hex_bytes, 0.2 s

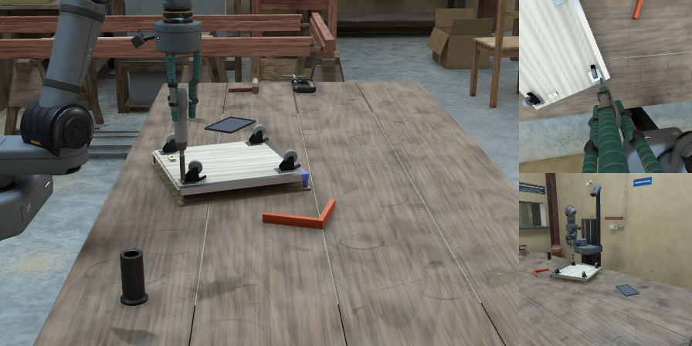R -178 438 1672, -1 100 -3, 63 -1 -78, 34. Base. Camera 649, 0 33 94, 100 1 0

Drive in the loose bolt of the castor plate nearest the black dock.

8017FE823800800800D97800800800
